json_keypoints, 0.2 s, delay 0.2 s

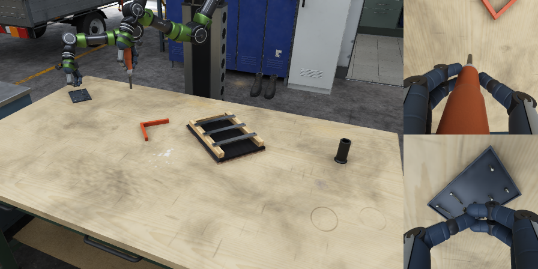R 530 -470 54, 0 15 -99, -96 -26 -4, 0, tips 0 -4 128, 12 4 130, -12 5 130. L 592 -77 245, 2 0 -100, 99 -10 2, 19, tips 0 17 145, 12 -20 146, -12 -20 147. Base. Camera 1759 776 764, -78 -33 -53, -39 92 0
{"right": {"points": [530.7, -487.1, 172.4, 540.1, -467.0, 54.0, 520.8, -472.3, 53.3], "thumb": [0.0, -3.5, 127.6], "index": [11.5, 4.0, 130.0], "middle": [-11.5, 4.8, 129.7]}, "left": {"points": [589.7, -76.6, 364.9, 611.7, -78.8, 245.3, 572.4, -74.9, 244.6], "thumb": [0.0, 16.9, 144.9], "index": [11.5, -19.9, 146.1], "middle": [-11.5, -19.5, 146.6]}, "base": [0.0, 0.0, 0.000]}

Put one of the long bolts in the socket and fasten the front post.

{"right": {"points": [529.1, -447.6, 181.2, 543.6, -424.8, 63.9, 525.7, -433.6, 61.7], "thumb": [0.0, -2.3, 127.0], "index": [11.5, 3.2, 129.5], "middle": [-11.5, 2.8, 128.3]}, "left": {"points": [609.2, -62.4, 354.4, 606.0, -72.7, 234.2, 581.4, -74.3, 237.6], "thumb": [0.0, -3.3, 135.8], "index": [11.5, -1.0, 138.2], "middle": [-11.5, 0.3, 138.6]}, "base": [0.0, -0.1, 0.000]}
